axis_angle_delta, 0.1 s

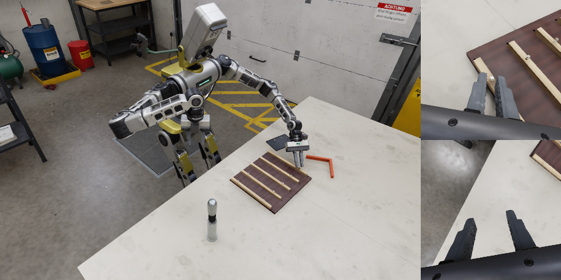R 328 -291 308, 0 0 -100, 76 65 0, 44. L 634 149 43, 55 -52 -65, -74 -67 -9, 14. Base. Camera 929 -897 1011, -51 59 -63, 76 65 0

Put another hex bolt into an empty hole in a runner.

right position: 0.0 0.0 0.0
left position: 0.0 0.0 0.0
